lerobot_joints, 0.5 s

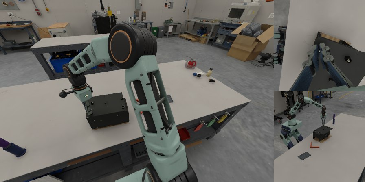R joints -4 32 32 93 -14 59 -79, 476 260 186, -4 6 -100, 87 49 0, 5. Torso joints 305. Base. Camera 0 108 691, 72 -25 -65, -32 -95 0
{"j1.pos": -4.5, "j2.pos": 31.8, "j3.pos": 32.4, "j4.pos": 93.3, "j5.pos": -14.3, "j6.pos": 59.5, "j7.pos": -79.2, "grip.pos": 4, "t1.pos": 305.0, "forward.pos": 0.0, "left.pos": 0.0, "turn_left.pos": 0.0}

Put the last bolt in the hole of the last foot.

{"j1.pos": -4.5, "j2.pos": 31.6, "j3.pos": 32.4, "j4.pos": 93.5, "j5.pos": -14.3, "j6.pos": 59.5, "j7.pos": -79.2, "grip.pos": 0, "t1.pos": 305.0, "forward.pos": 0.0, "left.pos": 0.1, "turn_left.pos": 0.0}
